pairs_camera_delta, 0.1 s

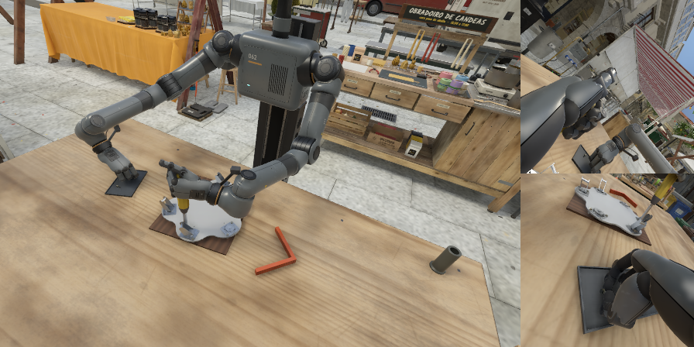R -512 17 987, 0 70 71, 79 43 -43, 0, tips 18 40 106, 25 54 108, 6 44 66, -13 42 59. L -253 -22 715, -64 -61 47, 72 -26 64, 0, tips 69 -94 79, 24 -36 67, 6 -34 66, -12 -32 63. Camera 690, 11 -77 -63

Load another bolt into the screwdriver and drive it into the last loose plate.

R: position x=-1 y=+2 z=+1 rotation rx=+0.1 ry=+0.0 rz=+0.0 thumb thumb_x=+0 thumb_y=+1 thumb_z=+0 index index_x=+0 index_y=-2 index_z=-1 middle middle_x=+0 middle_y=+0 middle_z=+0 ring ring_x=+0 ring_y=-1 ring_z=+1 | L: position x=-1 y=+6 z=+3 rotation rx=+0.8 ry=-0.1 rz=+0.3 thumb thumb_x=-2 thumb_y=-1 thumb_z=+0 index index_x=+0 index_y=-1 index_z=-5 middle middle_x=+0 middle_y=-3 middle_z=-6 ring ring_x=+0 ring_y=-3 ring_z=-6
